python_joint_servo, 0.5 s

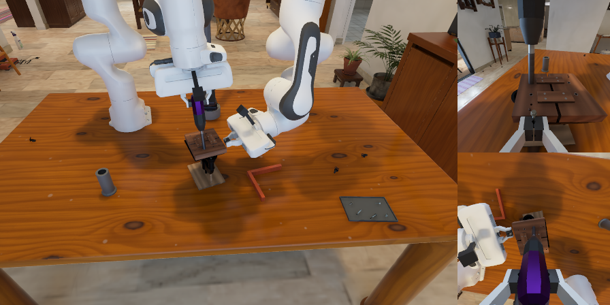R joints 16 -7 23 130 7 54 26, 452 -33 314, 0 7 -100, 14 -99 -7, 32. L joints 11 11 13 154 128 67 10, 422 57 150, 30 -93 -21, -95 -31 0, 2. Camera 1118 3 669, -78 6 -63, 7 100 1
right.servo_j([0.277, -0.124, 0.393, 2.262, 0.128, 0.948, 0.454])
right.gripper.move(0.032)
left.servo_j([0.186, 0.199, 0.235, 2.690, 2.241, 1.164, 0.171])
left.gripper.move(0.002)

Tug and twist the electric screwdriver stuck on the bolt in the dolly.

right.servo_j([0.277, -0.125, 0.394, 2.262, 0.129, 0.947, 0.454])
right.gripper.move(0.024)
left.servo_j([0.192, 0.206, 0.240, 2.679, 2.251, 1.156, 0.171])
left.gripper.move(0.000)
